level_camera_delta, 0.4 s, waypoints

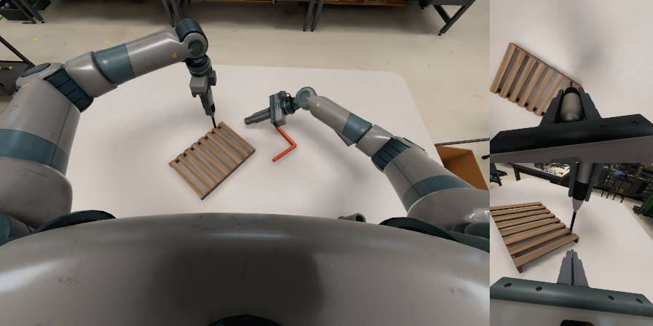R 14 641 500, -84 55 4, 0 -8 100, 2. L -139 547 492, 0 100 1, 6 -1 100, 36. Base. Camera 708, 0 91 42, 100 0 0

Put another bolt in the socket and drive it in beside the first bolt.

R407508499492506524502 L499504499500500500464 B500500500
